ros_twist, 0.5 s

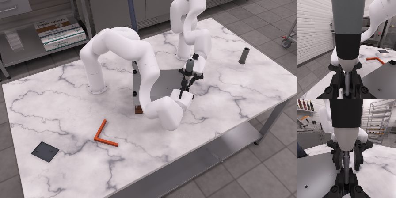R 491 11 198, -62 76 -17, 78 63 0, 10. L 474 37 237, 55 -82 -17, -83 -56 0, 26. Camera 1110 -552 1049, -58 33 -75, 49 87 0

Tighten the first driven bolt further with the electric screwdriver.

right_twist: {linear: {x: 0.000, y: 0.000, z: 0.000}, angular: {x: 0.00, y: 0.00, z: 0.00}}
right_gripper: {position: 0.000}
left_twist: {linear: {x: -0.013, y: 0.020, z: 0.006}, angular: {x: 0.00, y: 0.00, z: 0.00}}
left_gripper: {position: 0.026}
